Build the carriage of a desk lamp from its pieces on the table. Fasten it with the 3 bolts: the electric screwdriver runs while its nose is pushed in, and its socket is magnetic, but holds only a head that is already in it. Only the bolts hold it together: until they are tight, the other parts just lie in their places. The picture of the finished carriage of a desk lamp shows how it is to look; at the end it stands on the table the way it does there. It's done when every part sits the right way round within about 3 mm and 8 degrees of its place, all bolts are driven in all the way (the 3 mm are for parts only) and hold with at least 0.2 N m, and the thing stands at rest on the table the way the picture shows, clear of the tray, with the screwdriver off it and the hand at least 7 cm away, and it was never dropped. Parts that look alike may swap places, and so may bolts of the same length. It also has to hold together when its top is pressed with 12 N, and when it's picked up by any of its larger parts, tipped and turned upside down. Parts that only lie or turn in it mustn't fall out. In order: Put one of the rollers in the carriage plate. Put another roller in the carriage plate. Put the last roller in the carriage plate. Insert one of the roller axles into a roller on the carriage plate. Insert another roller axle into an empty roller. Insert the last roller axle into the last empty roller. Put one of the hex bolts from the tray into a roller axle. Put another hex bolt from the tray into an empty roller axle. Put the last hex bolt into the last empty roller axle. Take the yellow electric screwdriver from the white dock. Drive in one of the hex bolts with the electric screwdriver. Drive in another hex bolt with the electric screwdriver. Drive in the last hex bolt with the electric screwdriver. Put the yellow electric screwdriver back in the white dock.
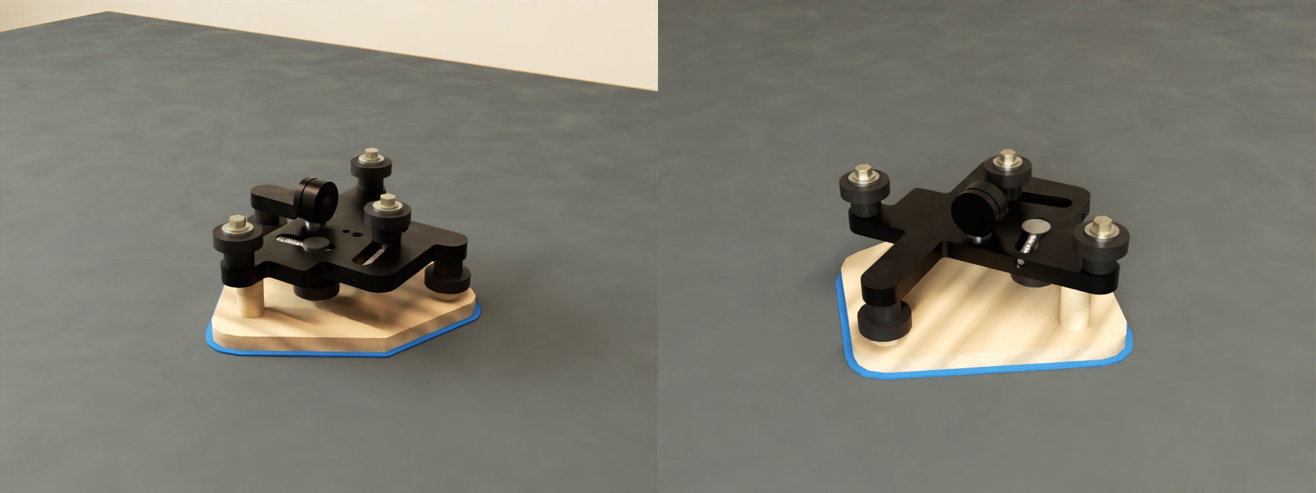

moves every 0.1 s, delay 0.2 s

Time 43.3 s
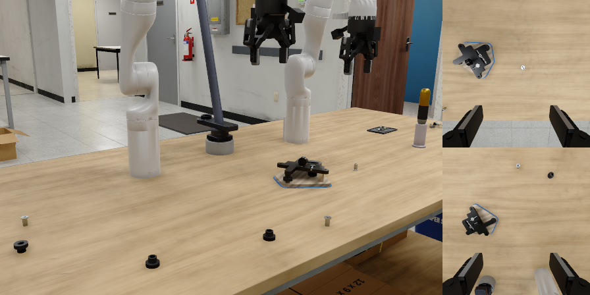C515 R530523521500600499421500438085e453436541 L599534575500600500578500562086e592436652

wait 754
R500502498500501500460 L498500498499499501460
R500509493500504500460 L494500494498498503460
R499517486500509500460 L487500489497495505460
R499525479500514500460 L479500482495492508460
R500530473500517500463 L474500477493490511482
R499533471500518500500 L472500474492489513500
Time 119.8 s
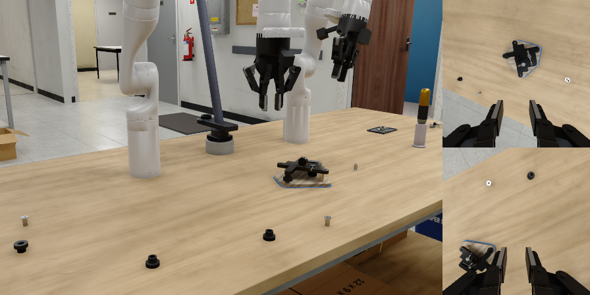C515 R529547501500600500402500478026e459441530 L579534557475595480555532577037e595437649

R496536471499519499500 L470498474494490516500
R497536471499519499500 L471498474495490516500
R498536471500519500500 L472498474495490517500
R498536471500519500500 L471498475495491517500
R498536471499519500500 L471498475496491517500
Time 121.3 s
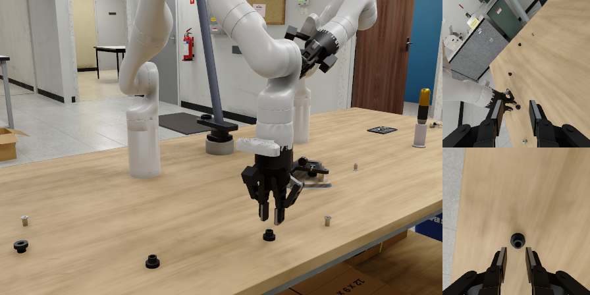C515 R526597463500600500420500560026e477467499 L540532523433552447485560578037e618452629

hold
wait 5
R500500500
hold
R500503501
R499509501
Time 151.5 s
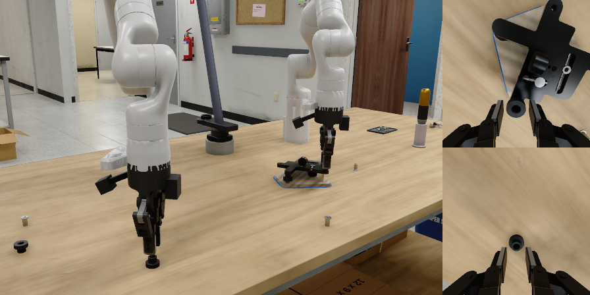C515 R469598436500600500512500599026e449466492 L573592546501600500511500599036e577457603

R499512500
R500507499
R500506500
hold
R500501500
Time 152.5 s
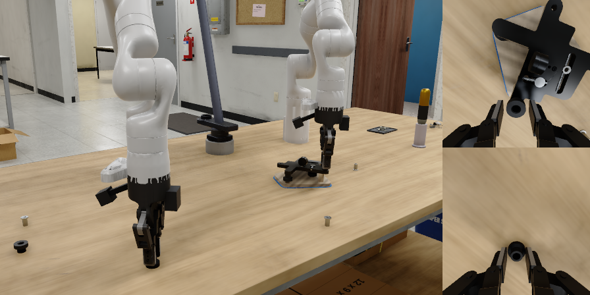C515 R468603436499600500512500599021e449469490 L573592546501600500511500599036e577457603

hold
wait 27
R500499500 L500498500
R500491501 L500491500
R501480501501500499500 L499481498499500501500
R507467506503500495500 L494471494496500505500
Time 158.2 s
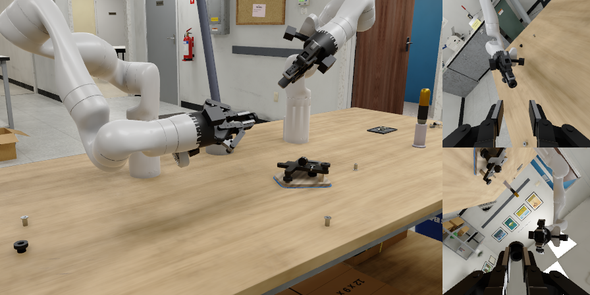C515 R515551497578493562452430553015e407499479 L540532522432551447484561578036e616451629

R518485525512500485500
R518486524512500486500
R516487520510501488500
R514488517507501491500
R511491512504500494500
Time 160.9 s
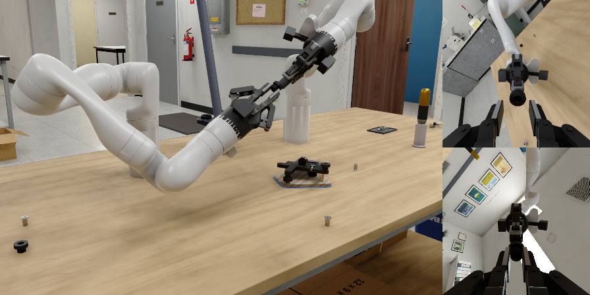C515 R531539516569451554429439535015e413530469 L539532522432551447484561578036e616452628

L495505496
L494502497
L497502498
L498502499
hold
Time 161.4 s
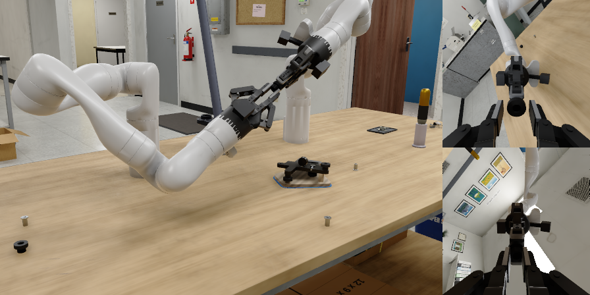C515 R531539516569451554429439535015e413530469 L535535519432550447483561578036e617454624

hold
hold
L501500499500500500464
hold
L500500500
hold
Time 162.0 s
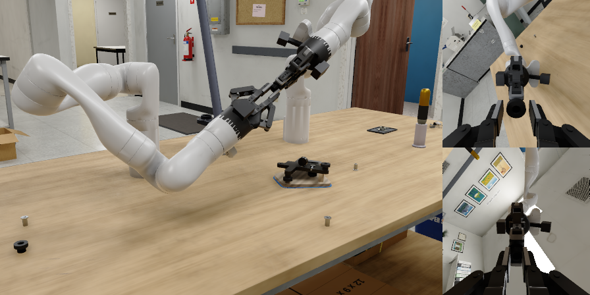C515 R531539516569451554429439535015e413530469 L535535519432550446483561578036e617454623

hold
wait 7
R500500500500500500515
R500500500500500500511
hold
hold
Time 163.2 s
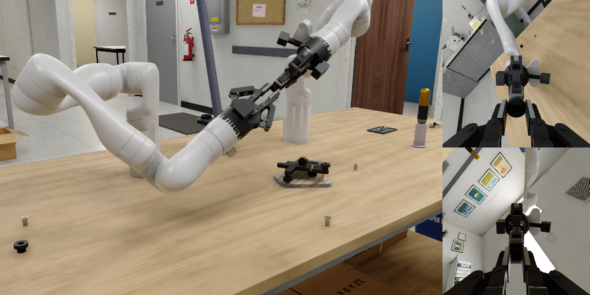C515 R530539516569451554429439535015e413530469 L535535519432550446483561578025e617454624

hold
hold
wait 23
R500500499
R494504495
R486509490500500500510
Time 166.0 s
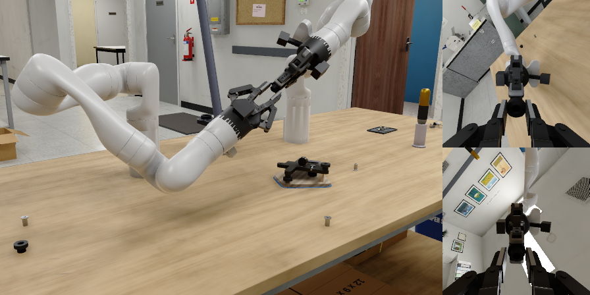C515 R530539516569451554429439535027e413530469 L535535519432550446483561578025e617454623

R475514483497500504500
R467517479493500509500
R462518478490500513500 L505499504500500499500
R461519481489500515500 L510499510501500498500
R461517481488500516500 L511506516504500494500
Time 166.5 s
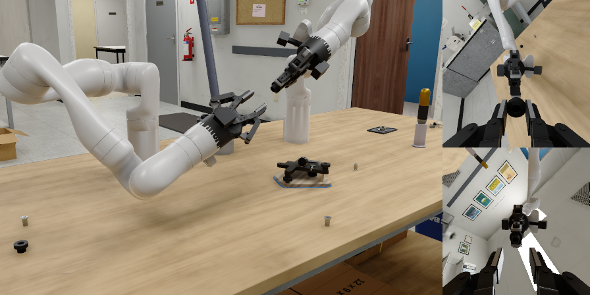C515 R519545508573461557435435539037e405525472 L535535519432550447483561578025e617454624

R461517481487499516500 L507517520508500490500
R462516482487499516500 L504527523510500487500
R462516482488499515500 L504533524511500485500
R462516481488500515500 L503534524512500485500
R462516481488500516500 L502532524512500484500
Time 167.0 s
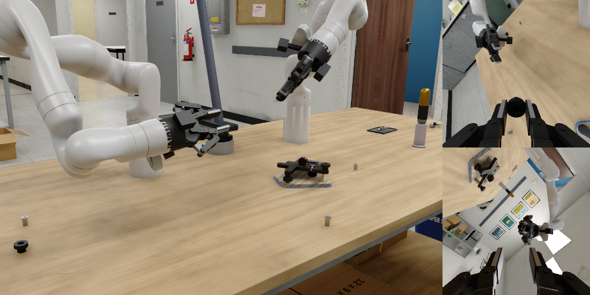C515 R497554498579496561455429554037e395501483 L539543529441566453492553584025e607447629

R461516481488499516500 L503532525512500484500
R460516481488499516500 L503533525512500484500
R460516481488499516500 L504534525512500484500
R461516481488499516500 L503533524512500484500
R462517481488500516500 L503533525512500484500
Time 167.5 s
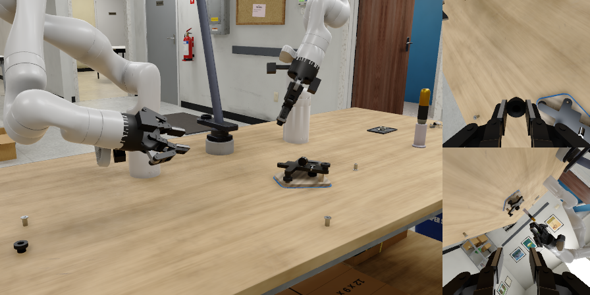C515 R476563487575532558474433570037e394485493 L541561542461587471504534594025e588443627

R463518480488500516500 L503532525512500483500
R463517480488499516500 L503532524511500484500
R461517480488499516500 L503532522511500485500
R459516480488500516500 L502529518509500487500e466513482
R459517480488500516500 L501525513507501490500
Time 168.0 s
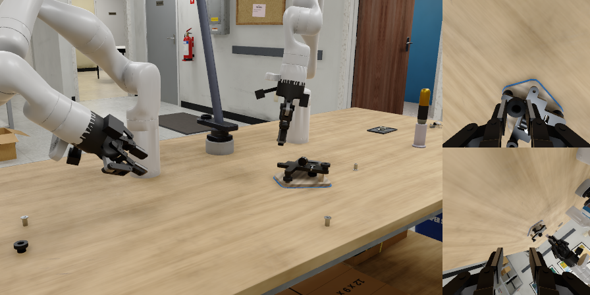C515 R455572476561563548492445583037e397474499 L543578556488599491510511599025e571445620

R459516480488500516500 L500520509504501494500
R459516480488500516500 L500515506502500497500
R459515480487500516500 L500509503
R460515480488499516500 L500507502
R460515480488500516500
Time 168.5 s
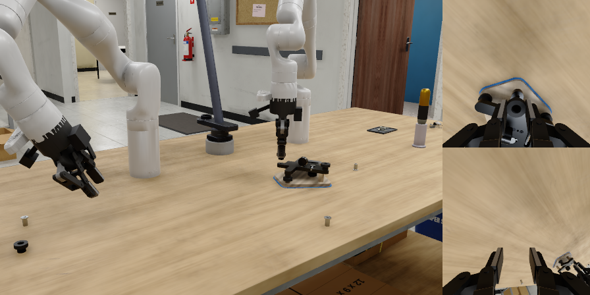C515 R433581465540586531505464593037e400467504 L544589561501600500511500599025e559451612

R461515480488500516500
R460515480488500516500
R462515481488500515500
R466515484490500513500
R475515488492499511500
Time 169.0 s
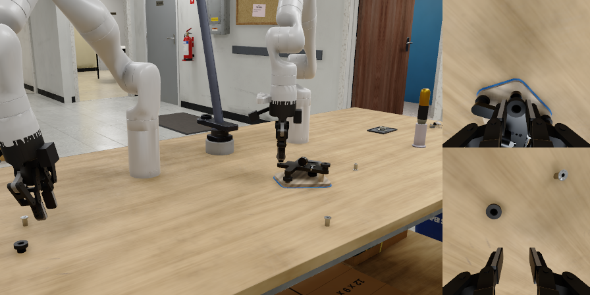C515 R411589454513599511511488599037e404462507 L544590561501600500511500599025e559452612

R486514492495499507500
R494512496497500504500
R498510499
R501508501
R501504500
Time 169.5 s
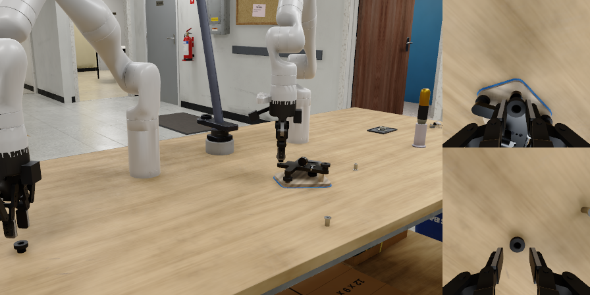C515 R401596449500600500512500599037e407462506 L544590561500600500511500599025e559452612

hold
hold
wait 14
L500501500
L500503499
L500505500
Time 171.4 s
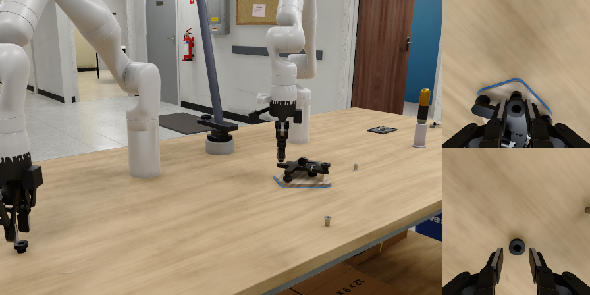C515 R401598449499600500512500599037e407462505 L544590561500600500511500599025e559452612

hold
L500502501500500500515
L500501500500500500511
hold
hold
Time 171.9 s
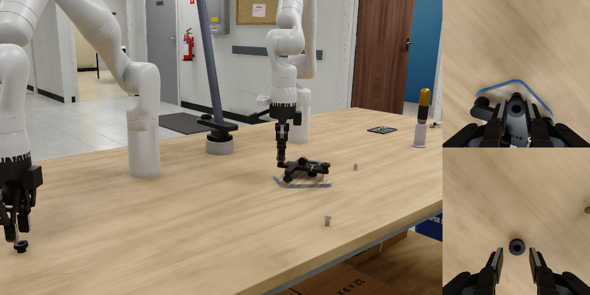C515 R401598449499600500512500599037e407462505 L544592561500600500511500599025e559452611

hold
hold
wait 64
R500504501
R500510501
R501513501
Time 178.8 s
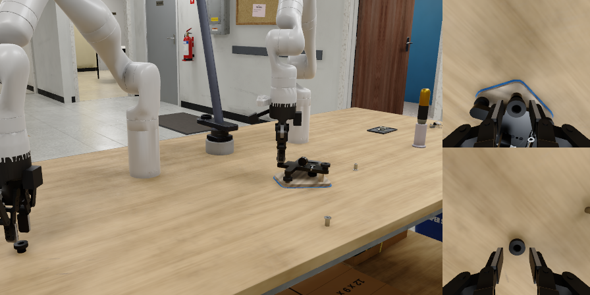C515 R401598449499600500512500599037e407462505 L544592561500600500511500599036e559452610

R501510501
R501507500
R500505500
R500503500
hold
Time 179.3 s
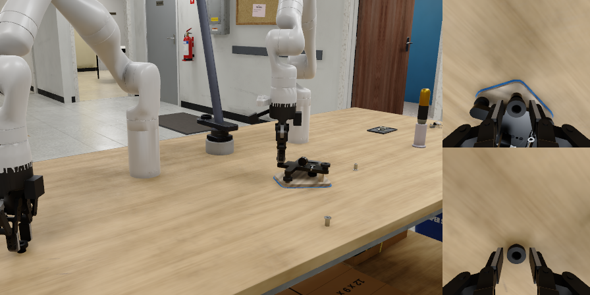C515 R402603449499600500512500599037e407465502 L544592561500600500511500599036e559452610

R500500501500500500463
hold
hold
hold
hold
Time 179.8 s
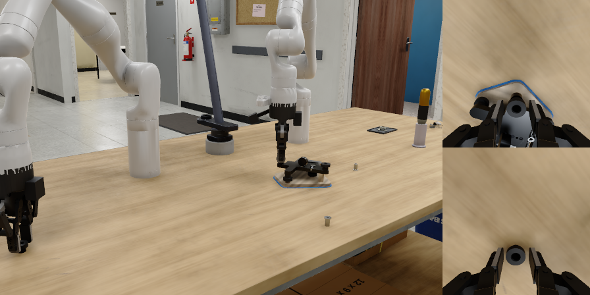C515 R402603449499600500512500599027e406465502 L544592561500600500511500599036e559452610

hold
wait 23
R500497500 L500496500
R500490500 L499488500
R505483502500499500500 L503482501
R515482506500495500500 L513482504500499500500
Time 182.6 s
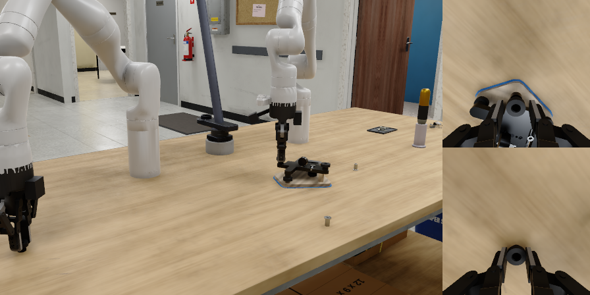C515 R402603449499600500512500599025e407465502 L544591561501600500511500599036e559452611

R528486512500491500500 L526484508501497500500
R539489517500487500500 L537486511500497500500
R545491522500485500500 L546489515500496500500
R549493524500484500500 L549491516501496500500e521489518
R549494523500484500500 L549491515501496500500
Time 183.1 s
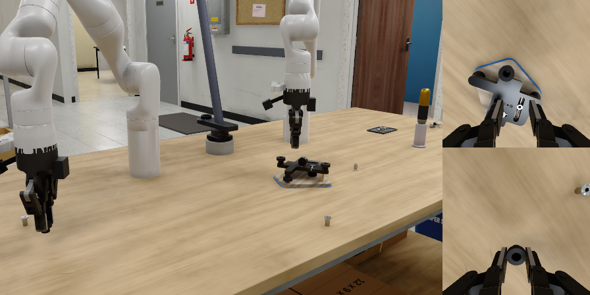C515 R415595455500600500497500600025e412458508 L556582565501600500508500600036e565446618

R550496524501483500500 L550492517500496500500
R548495524500483500500 L551492517500495500500
R548495526500484499500 L550491515500496500500
R547494527500484499500 L549491514500496500500
R547494529501484500500 L550491515501495500500
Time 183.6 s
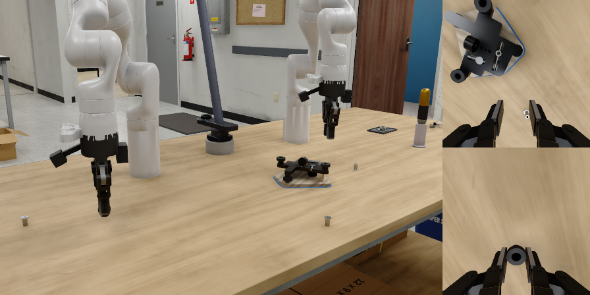C515 R441592468499600499466500594025e424450514 L583577574500600500499500600036e577441628

R547494528500484500500 L550492516501495500500e513497510
R547496527500483500500 L551492516500496499500
R546496527500483500500 L550492516500496499500
R546496527501484500500 L549492516500496500500
R546495527500484499500 L543494514501496500500
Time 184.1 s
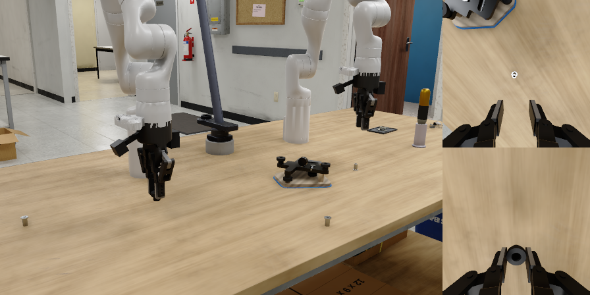C515 R467589483499600499439500579025e436445519 L610572583500600500492500600036e586439635

R546495528500483500500 L534495512501497500500
R546496530500483500500 L524497509500498500500
R546496532501483500500 L517497506
R545496533501483499500 L511498503500499499500
R545495533500484499500 L508499502
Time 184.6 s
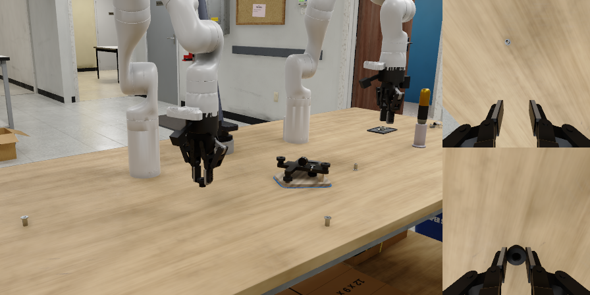C515 R491587499499600499418500557025e449444522 L629569590500600500486500599036e593439638

R544495534500484500500 L505499501
R544494534500483500500
R543494535500483500500
R542495535500484500500
R541496537500484500500
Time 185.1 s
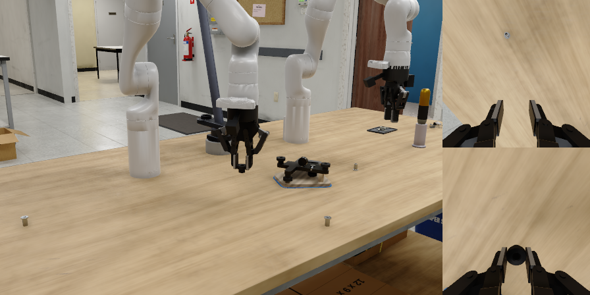C515 R516584518500600499404500528025e462444524 L632569591500600500485500599036e594439639

R540496538500483500500
R541495538500483500500
R539494538500484500500
R538495539500484500500
R538498538500484500500
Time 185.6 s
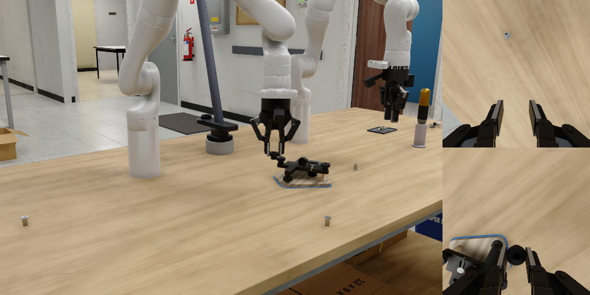C515 R538581538500600499400500498025e478448526 L631569591501600500485500599036e594439639

R537502537500484500500
R536506537500484499500
R531512533500486499500
R522516524500490500500
R513517514500494500500
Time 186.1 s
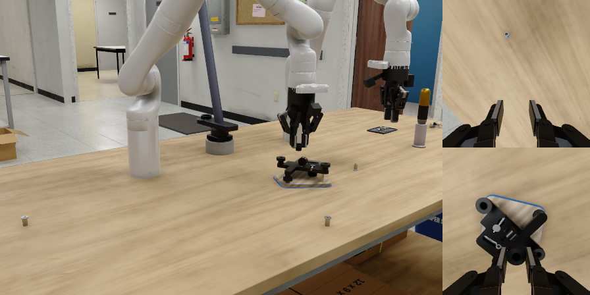C515 R557582559500600499405500468025e497456531 L631569591501600500485500599036e594439639

R507515506
R503512502
R501508500500500499500
R500505500
hold
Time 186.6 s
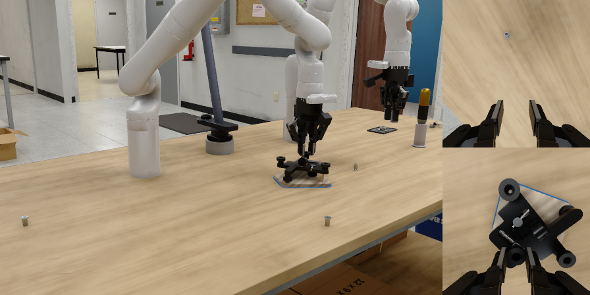C515 R563590564500600499408500461025e508463533 L631569591501600500485500599036e594439639

hold
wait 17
R500502500
R500503500
R500504501
R500502501
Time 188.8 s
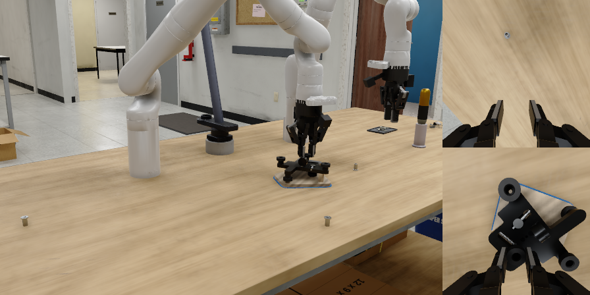C515 R563591564500600499408500461025e508463533 L631569591501600500485500599036e594439639

hold
R500501500500500500514
R500501500500500500511
hold
hold
hold
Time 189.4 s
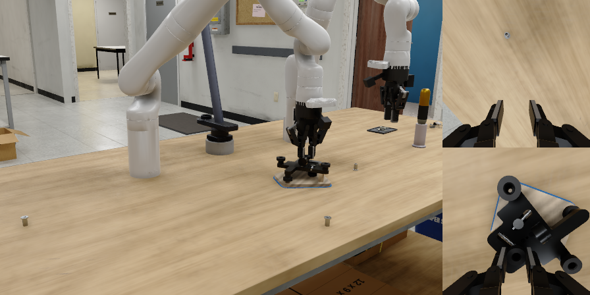C515 R563592564500600499408500461027e509464533 L631569591501600500485500599036e594439639

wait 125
R500499500 L500501500500500500484
R500493500 L496503499500497500500
R500484500500500500490 L489507497501494500500
R497475495502502497500 L480512493501489500500
R490471488505504494500 L473517491500485500500
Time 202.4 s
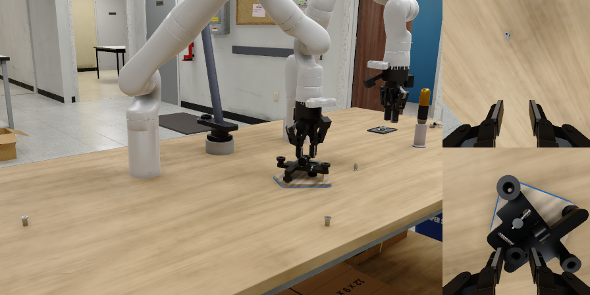C515 R563591565500600499408500461036e508463533 L631569590501600500484500599036e594439639

R485470480508506491500 L469519489499483500500
R481472477510507490500e440475479 L468520489500482500500e485505482
R481473475511507489500 L468523489500483500500
R482473478511507489500e439482485 L469528489500484500500
R486472480512507489500e443487488 L474531491499486500500
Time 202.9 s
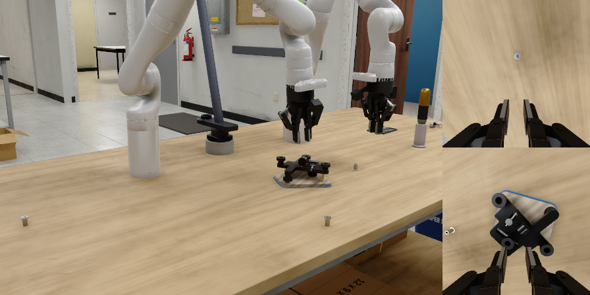C515 R557576557512599508406514469026e487452526 L617578585500600501457500590020e589441631

R492472483513508489500 L482530494499490500500
R498472485514508489500 L490525497499494500500
R504472490514507489500 L495519498
R509472492514507490500 L498512499
R514471495515507490500 L499508500
